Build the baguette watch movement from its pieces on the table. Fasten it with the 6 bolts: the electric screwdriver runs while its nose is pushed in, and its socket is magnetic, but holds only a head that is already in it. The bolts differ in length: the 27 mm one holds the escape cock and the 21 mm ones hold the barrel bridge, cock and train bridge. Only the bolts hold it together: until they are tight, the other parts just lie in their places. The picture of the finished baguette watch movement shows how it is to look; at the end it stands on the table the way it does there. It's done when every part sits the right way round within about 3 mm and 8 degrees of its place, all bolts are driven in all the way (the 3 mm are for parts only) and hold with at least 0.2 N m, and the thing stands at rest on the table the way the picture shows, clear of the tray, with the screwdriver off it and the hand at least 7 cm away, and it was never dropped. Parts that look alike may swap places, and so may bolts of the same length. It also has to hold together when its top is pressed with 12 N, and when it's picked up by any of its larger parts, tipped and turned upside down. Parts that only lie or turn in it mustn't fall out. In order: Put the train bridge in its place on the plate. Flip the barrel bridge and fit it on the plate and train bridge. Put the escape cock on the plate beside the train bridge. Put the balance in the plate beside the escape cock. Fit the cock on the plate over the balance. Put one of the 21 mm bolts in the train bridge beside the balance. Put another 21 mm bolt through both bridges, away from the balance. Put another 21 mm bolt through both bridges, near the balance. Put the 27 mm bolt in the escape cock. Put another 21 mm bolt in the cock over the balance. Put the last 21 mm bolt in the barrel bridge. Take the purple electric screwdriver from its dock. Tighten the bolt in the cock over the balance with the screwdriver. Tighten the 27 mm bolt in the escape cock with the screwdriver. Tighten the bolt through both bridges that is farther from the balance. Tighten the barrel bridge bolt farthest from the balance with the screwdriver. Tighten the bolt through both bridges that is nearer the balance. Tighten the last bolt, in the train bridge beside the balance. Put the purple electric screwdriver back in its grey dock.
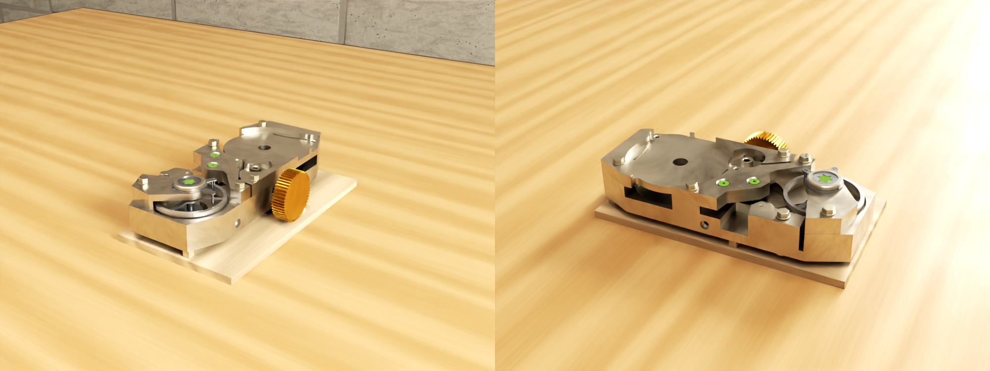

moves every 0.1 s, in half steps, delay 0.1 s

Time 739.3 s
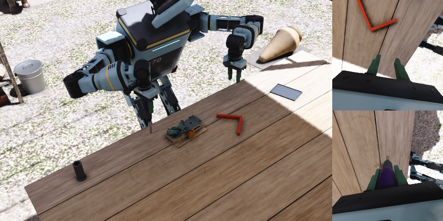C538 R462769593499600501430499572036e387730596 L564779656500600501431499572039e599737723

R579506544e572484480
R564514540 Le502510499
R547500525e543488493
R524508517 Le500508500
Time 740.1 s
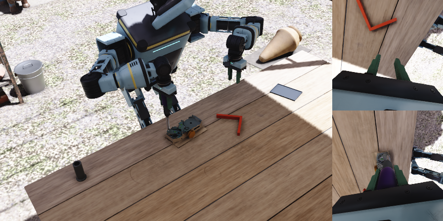C538 R478772603500600500430500572036e402728592 L564779655500600500431500572039e599738723

hold
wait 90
R500500500
R500502500
R500504500
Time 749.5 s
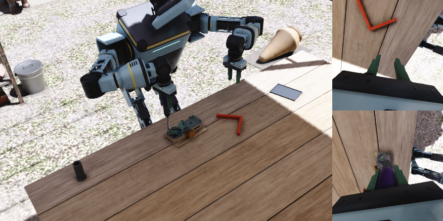C538 R478772603500600500430500572036e402728592 L564779655500600500431499572039e599738723

R500504500
R499502502
R501502502
R502502501
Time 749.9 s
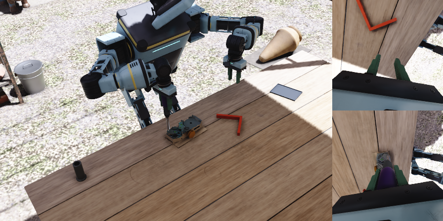C538 R478774603500600500430500572036e402729592 L564779655500600500431499572039e599738723

R500502500
R499502502
R499504502
R500506500
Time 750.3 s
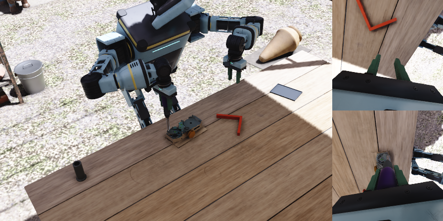C538 R478774603500600500430500572036e402729592 L564779655500600500431500572039e599738723

R500508500
R500510500
R500510500
R500512500
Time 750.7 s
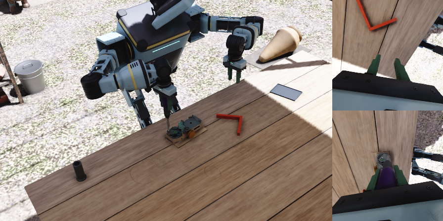C538 R478775603500600500430500572036e402729592 L564779655500600500431500572039e599738723

R500512500
R499512502
R501514504
R502516501502500499500
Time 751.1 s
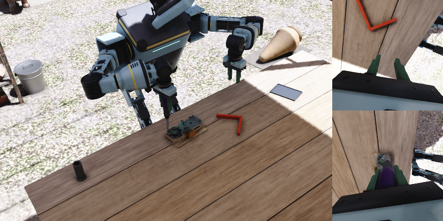C538 R478775603499600499430500572036e402729592 L564779656500600500431500572039e599738723

hold
R500510500
hold
hold
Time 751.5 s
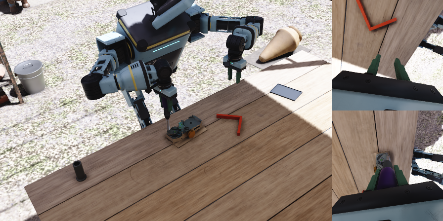C538 R478776603499600500430500572036e403730592 L564779656500600500431500572039e599738723

hold
R500510500
hold
R498510499
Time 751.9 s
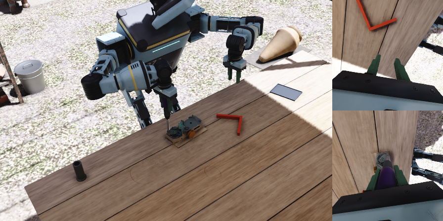C538 R478776603499600500430500572036e403730592 L564779656500600500431500572039e599738723

hold
hold
R500510500
hold
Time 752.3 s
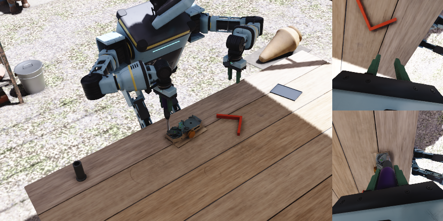C538 R478776603500600500430500572036e402730592 L564779655500600500431500572039e599738723

R500510500
hold
R500510500
hold
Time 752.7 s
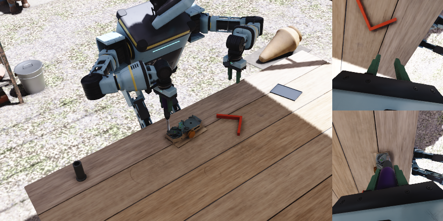C538 R478776603499600500430500572036e402730592 L564779656500600500431500572039e599738723

R500510500
hold
hold
R500510500
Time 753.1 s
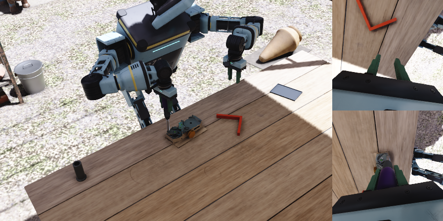C538 R478776603499600500430500572036e402730592 L564779656500600500431500572039e599738723

hold
R500510500
hold
R498510499
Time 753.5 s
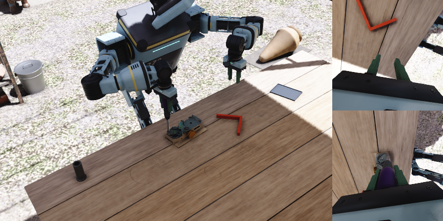C538 R478777603499600500430500572036e403730592 L564779656500600500431500572039e599738723

R498512499
hold
hold
hold
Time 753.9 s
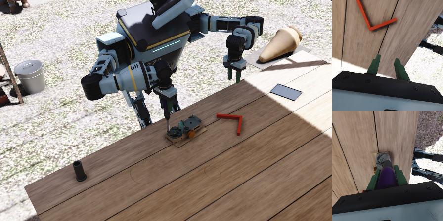C538 R478777603500600500430500572036e402730592 L564779656500600500431500572039e599738723

R500512500
hold
hold
hold
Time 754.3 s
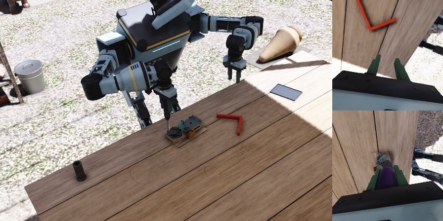C538 R478777603499600500430500572036e402730592 L564779656500600500431500572039e599738723

R500512500
hold
R500512500
hold
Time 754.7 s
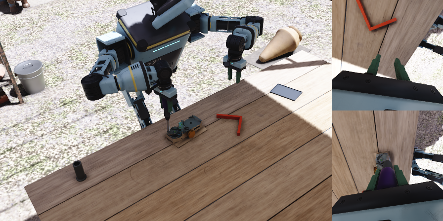C538 R478777603499600500430500572036e402730592 L564779656500600500431500572039e599738723

hold
R500512500
hold
R500512500
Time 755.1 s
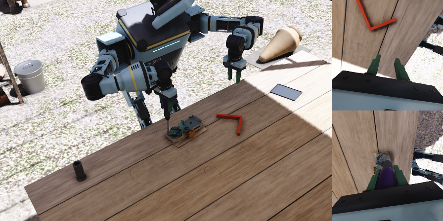C538 R478777603499600500430500571036e403730592 L564779656500600500431500572039e599738723

hold
hold
hold
hold
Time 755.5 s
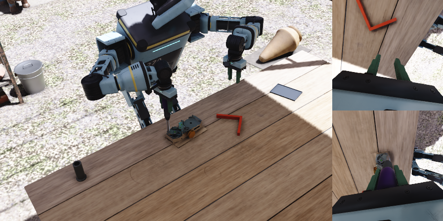C538 R478777603499600500430500572036e403730592 L564779656500600500431500572039e599738723

hold
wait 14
R500506500
R500496500
R500486500
